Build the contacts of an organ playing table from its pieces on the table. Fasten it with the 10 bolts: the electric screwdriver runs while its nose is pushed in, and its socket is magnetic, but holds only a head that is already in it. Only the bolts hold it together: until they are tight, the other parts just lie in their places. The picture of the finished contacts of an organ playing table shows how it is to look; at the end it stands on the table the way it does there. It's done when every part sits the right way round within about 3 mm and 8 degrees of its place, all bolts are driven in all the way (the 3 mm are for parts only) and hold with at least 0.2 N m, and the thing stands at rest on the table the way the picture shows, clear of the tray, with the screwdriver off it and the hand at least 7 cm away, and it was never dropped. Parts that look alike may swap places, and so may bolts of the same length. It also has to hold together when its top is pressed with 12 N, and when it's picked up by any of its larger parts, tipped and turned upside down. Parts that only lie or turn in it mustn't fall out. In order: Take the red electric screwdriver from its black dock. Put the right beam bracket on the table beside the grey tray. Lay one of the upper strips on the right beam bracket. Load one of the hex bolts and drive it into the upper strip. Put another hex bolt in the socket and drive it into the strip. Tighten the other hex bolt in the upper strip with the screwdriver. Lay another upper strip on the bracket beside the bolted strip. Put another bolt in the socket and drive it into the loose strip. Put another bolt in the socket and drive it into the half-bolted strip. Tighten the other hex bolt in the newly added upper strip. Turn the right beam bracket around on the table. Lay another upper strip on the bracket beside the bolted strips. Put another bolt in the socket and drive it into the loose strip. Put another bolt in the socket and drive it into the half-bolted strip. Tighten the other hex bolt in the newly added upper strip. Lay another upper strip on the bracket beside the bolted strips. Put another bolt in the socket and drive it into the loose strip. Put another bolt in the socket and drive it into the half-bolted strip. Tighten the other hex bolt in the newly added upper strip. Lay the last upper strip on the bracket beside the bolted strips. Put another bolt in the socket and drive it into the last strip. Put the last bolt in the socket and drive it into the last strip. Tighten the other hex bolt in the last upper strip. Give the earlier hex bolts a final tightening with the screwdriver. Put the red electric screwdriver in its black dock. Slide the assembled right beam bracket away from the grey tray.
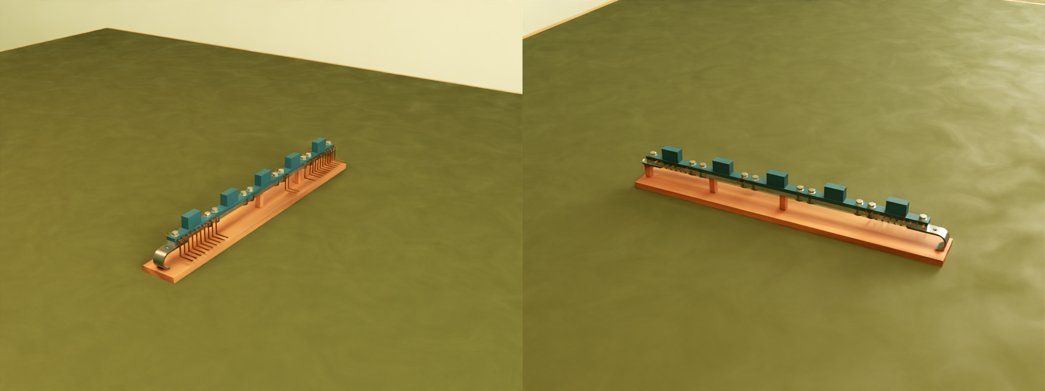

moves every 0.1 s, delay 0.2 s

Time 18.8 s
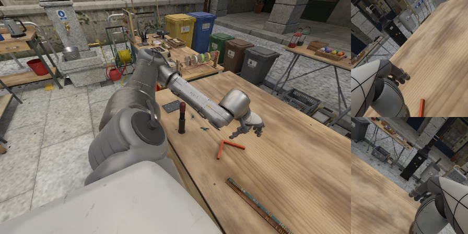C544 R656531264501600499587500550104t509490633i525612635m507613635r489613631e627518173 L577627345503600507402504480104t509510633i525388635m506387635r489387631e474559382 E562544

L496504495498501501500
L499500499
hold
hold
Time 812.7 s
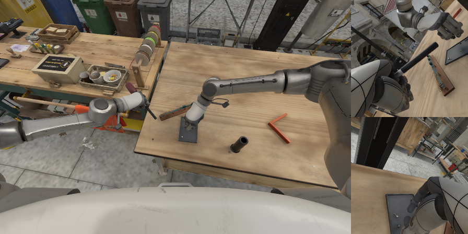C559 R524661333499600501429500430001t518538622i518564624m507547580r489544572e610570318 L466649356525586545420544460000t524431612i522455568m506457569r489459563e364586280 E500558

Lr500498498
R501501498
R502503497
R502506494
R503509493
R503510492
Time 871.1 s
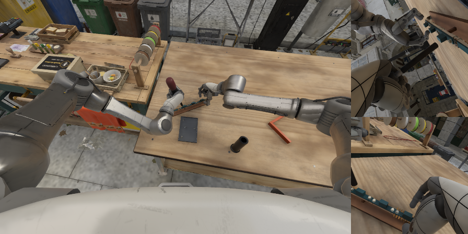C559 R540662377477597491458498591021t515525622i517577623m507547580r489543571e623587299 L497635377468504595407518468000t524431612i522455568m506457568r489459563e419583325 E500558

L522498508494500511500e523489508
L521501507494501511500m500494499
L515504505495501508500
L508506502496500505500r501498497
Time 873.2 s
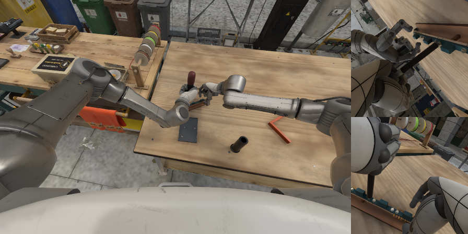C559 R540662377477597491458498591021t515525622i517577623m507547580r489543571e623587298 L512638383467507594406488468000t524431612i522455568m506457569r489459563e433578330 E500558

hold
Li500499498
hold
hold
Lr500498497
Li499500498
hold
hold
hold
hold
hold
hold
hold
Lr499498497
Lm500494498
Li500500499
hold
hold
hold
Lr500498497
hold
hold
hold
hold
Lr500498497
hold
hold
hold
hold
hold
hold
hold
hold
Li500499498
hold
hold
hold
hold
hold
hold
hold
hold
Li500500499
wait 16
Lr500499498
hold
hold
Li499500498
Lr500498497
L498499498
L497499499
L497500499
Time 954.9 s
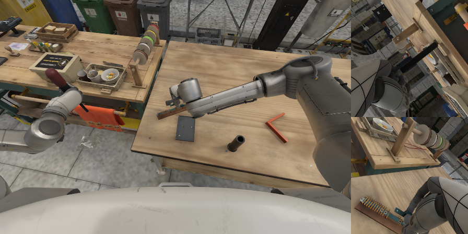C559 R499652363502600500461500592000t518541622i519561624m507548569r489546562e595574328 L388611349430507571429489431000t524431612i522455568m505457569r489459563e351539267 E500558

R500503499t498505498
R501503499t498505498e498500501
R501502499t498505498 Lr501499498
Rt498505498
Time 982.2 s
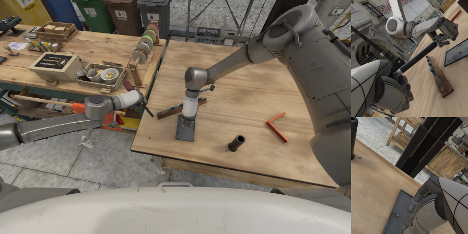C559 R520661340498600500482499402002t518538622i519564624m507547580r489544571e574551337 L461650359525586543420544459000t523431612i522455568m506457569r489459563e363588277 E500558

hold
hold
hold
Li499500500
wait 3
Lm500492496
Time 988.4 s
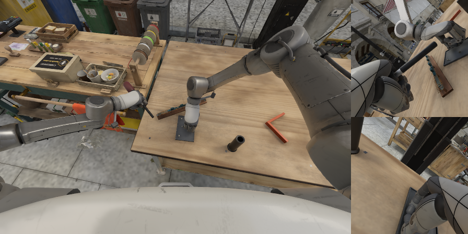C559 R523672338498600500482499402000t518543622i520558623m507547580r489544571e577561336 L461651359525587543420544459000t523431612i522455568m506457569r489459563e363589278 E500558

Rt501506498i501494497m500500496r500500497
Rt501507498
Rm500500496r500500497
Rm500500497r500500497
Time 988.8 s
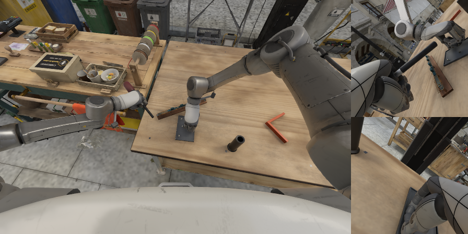C559 R523672338498600500482499402000t519544622i520556623m507547578r489544569e577561336 L461651359525587543420544459000t523431612i522455568m506457569r489459563e363589278 E500558

Rm500500497r500500497
R501498499m500500497r500500497
R501497499m500500497r500501497
R500496499m500500497r500501497
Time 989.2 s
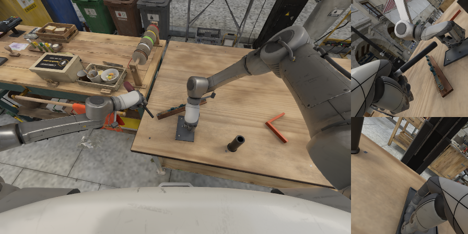C559 R523672338498600500482499402000t519545622i520556623m507547574r489544566e577561336 L461651359525587543420544459000t523431612i522455568m506457569r489459563e363589278 E500558

R500494499m500500497r500501497
R501493499m500500497
R501493499m500501498r500501498
R501494498m500501498
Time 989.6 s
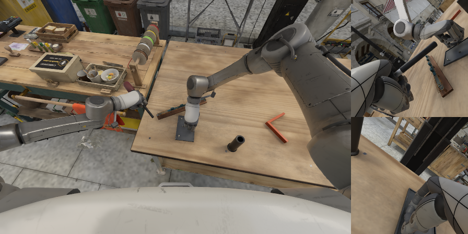C559 R523670338498600500482499402000t519545622i520556623m507547570r489545562e577560336 L461651359525587543420544459000t523431612i522455568m506457569r489459563e363589278 E500558

R501495498m500501499r500501499
R501496499r500501499 Lr499499497
hold
hold
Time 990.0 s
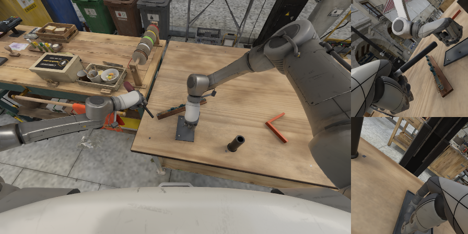C559 R523668338498600500482499402000t519545622i520556623m507548568r489546561e578558336 L461651359525587543420544459000t523431612i522455568m506457569r489459563e363589278 E500558

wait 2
Rt501506497 Lr500499497
Rt501506497
Rt501506497
Lr501498497
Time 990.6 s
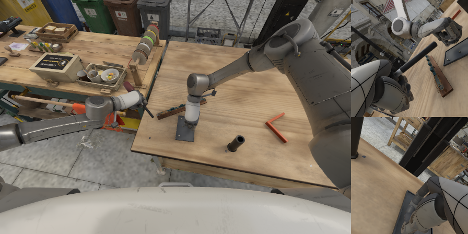C559 R523667338498600500482499402000t519545622i520556623m507548568r489547560e578557336 L461651359525587543420544459000t523431612i522455568m506457569r489460563e363589278 E500558

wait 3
R500497498500501500500 L503498499
R500491496500505500500 L508499500
R498483493500511500500 L515501502501500501500r499499498
R495476489500520500500 L525504504
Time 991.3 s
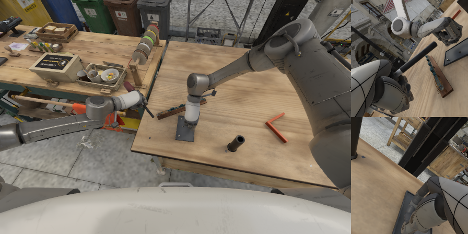C559 R523667337499600499481499402000t519545622i520556623m507548568r489547560e578557336 L462651359525587543420544459000t523431612i522455568m506457569r490459563e363589278 E500558

R492473487500527501500 L532505505
R488475486500531501500 L536505504
R486480489500530501500 L538506503
R485486494500523501500 L538507501501499501500r500498498
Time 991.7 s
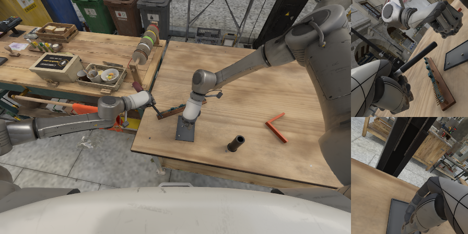C559 R520657333499600501450500413000t519545622i520556623m507548568r489547560e587550334 L473654361525586544420544459000t523431612i522455568m506457569r489459563e369592285 E500558

R487491499500515501500 L536508499
R492495501500508501500 L532507496
R496497501 L526505493500500501500e518506516
L517502492
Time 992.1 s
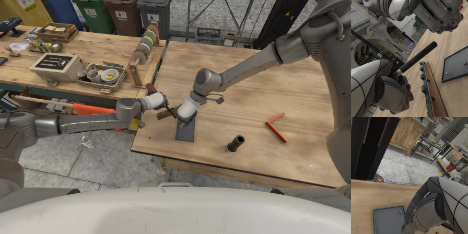C559 R513652332499600501427500432000t519545622i520556623m507548568r489547560e592545333 L489658362524586545420543459000t523431612i522455568m506457569r489459563e379597295 E500558

L510500493
L505499495
L502499496
Lr500499497
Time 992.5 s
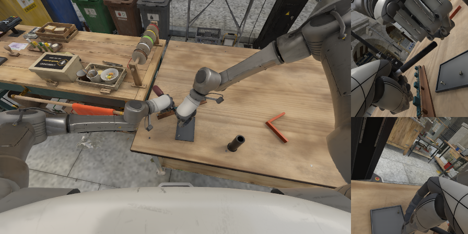C559 R512651332498600501426499433000t519545622i520556623m507548568r489547560e592544332 L496659360523586544420543459000t523431612i522455568m506457569r489459563e384599298 E500558

hold
hold
hold
Lm500492496
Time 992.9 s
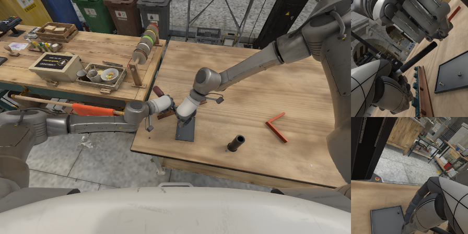C559 R513651332498600501426499433000t519545622i520556623m507548568r489547560e592544332 L496659359523586544419543459000t523431612i522455568m506457569r489459563e385600298 E500558

hold
Ri500496498
hold
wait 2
Lm500493496
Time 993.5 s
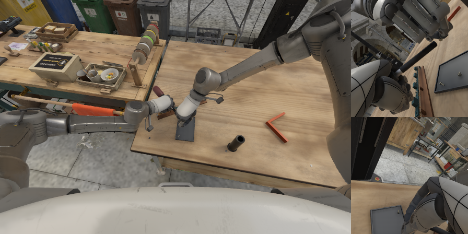C559 R512651332498600501426499433000t519545622i520556623m507548568r489547560e592544332 L496659359523586544419543459000t523431612i522455568m506457569r489459563e384600298 E500558

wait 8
Lm500493495
hold
hold
Lr499498498
Lm499493496
hold
hold
Lr500498497
R500499501500504501500
R500499503500510503500
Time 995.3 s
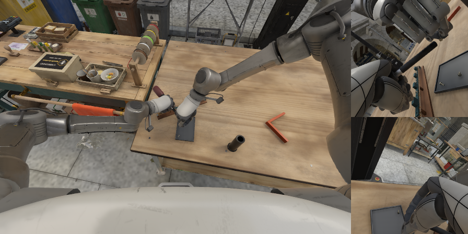C559 R512651332498600501426499433000t519545622i520556623m507548568r489547560e592544332 L496659359523586544419543459000t523431612i522455568m506457569r489459563e384600298 E500558

R500498503499514503500
R499498502497514502500
R497498501497510501500 Lr500499497
R497499501499504501500 Lm500493496
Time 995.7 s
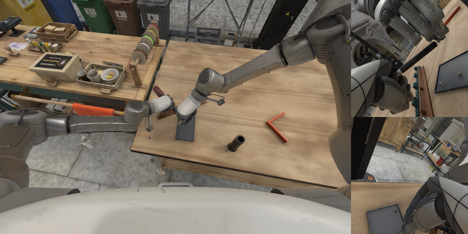C559 R512650333496600501418497443000t519545622i520556623m507548568r489547560e596546331 L496659359523586544420543459000t523431612i522455568m506457569r489459563e385599298 E500558

R498499501
hold
R499499500 Lr501498497
R499498499
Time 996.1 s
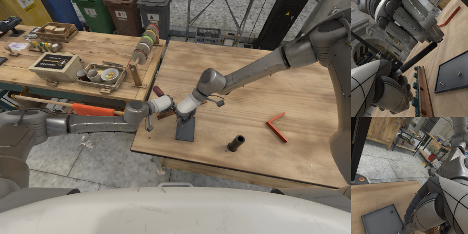C559 R511650334494600498413494450000t519545622i520556623m507548568r489547560e598547330 L496659359523586544420543459000t523431612i522455568m506457569r489459563e384600298 E500558

R499498499
R499499499
R499499499
R499498499501499500500 Lr499499498
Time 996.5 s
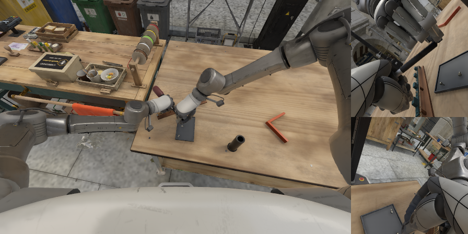C559 R511650334494600498413494450000t519545622i520556623m507548568r489547560e597547330 L496659359523587544420543459000t523431612i522455568m506457569r490459563e384599298 E500558

R499498499502495500500
R500499499504490499500
R500499499505487499500 Lm500493495
R500499500505485499500
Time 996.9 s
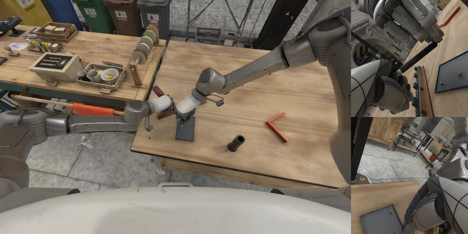C559 R510650334494600499415495448000t519545622i520556623m507548568r489547560e597547331 L496659359524587544420543459000t523431612i522455568m506457569r489459563e384599298 E500558

R500499501504488499500
R499499501502493500500
R498498502501498500500 L501498499501500501500
R498498502500502500500
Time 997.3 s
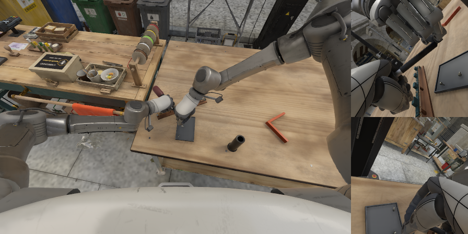C559 R511650334495600505426500432000t519545622i520556623m507548568r489547560e592545332 L496659359524587544420543459000t523431612i522455568m506457569r489459563e384599298 E500558

R498498503499503500500
R497497503
R497497503 L502499497
R497497503
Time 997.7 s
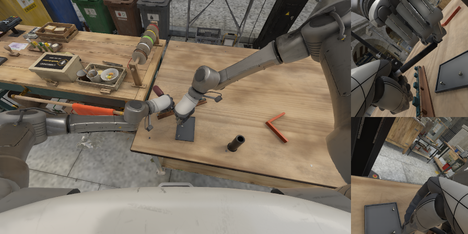C559 R510650335495600504426499432000t519545622i520556623m507548568r489547560e592545332 L496659360524587544419543459000t523431612i522455568m506457569r489459563e384599298 E500558

Rt501506497 Lm500492496
R498497502 L502498497
R498498502t500504499r500500501
R498499503t500502500m500500501
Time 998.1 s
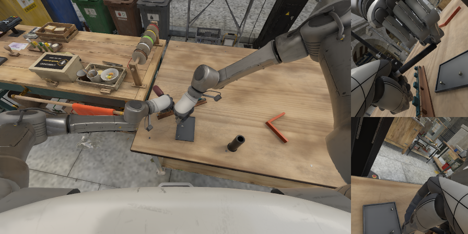C559 R509649336495600504426499433000t519545621i519558624m507548568r489547560e591545333 L496659360524587544419543459000t523431612i522455568m506457569r489459563e384599298 E500558

Rt500503500i501495498r500499502
R499500501t500502500
R501501498m500500502 Li500500499
R504501496t500502499r500500501
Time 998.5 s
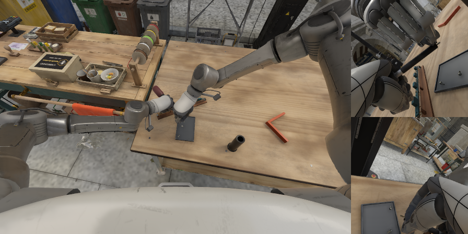C559 R509649336495600504426499433000t519547621i520557623m507548568r489546561e591545333 L496659360523586545419543459000t523431612i522455569m506456569r489459563e385600298 E500558

R506502494
R506502494r500500501
R506502494m500500501
R506502494t500504499i501495498 Lr501498498
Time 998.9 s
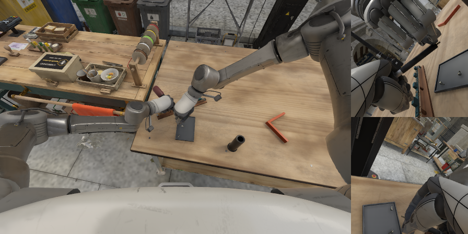C559 R510649335495600504426499433000t519547621i520556623m507548570r489546562e592545332 L496659359523586545419543459000t523431612i522455569m506456569r489459563e385600298 E500558

R505502493i501494497m500500499r500500499
R505501494t500503499i501495498
R504498495t500504498i501494497 Lr500498498
R503494496t500505498m500500499r500501499
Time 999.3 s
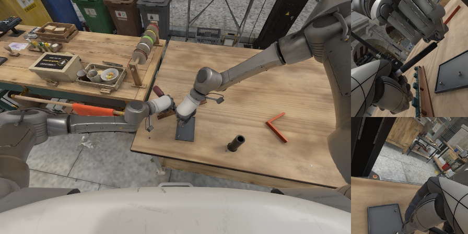C559 R512650333495600504426499433000t519547622i520556623m507548571r489546563e594545332 L496659359523586545419543459000t523431612i522455568m506456569r490459563e385600298 E500558

R501489497499500499500m500500499r500501499 Lm500493495r499498498
R498486497498500498500r500501499
R496485497498500498500t500505498m500500499
R496486497498500498500t500505498r500500499
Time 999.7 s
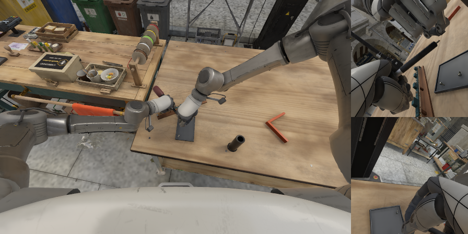C559 R513648332496600504426499433000t519546622i520555623m507548569r489546561e595543331 L496659359523586545419543459000t523431612i522455568m506456569r490459563e385600298 E500558

R498490498498500498500t500505498
R499496499t500505498
Rt500505498
Rt500505498
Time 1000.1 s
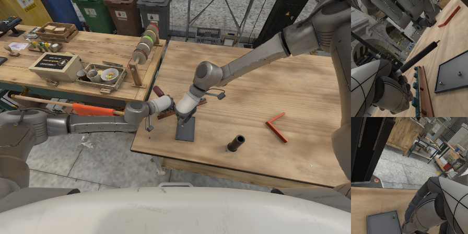C559 R512643331499600501426500433000t519546622i520555623m507548568r489547560e592538332 L496659359523586545419543459000t523431612i522455568m506457569r489459564e385600298 E500558

Rt500505498 Lr500499497
Rt500505498
Rt500505498
Rt500505498
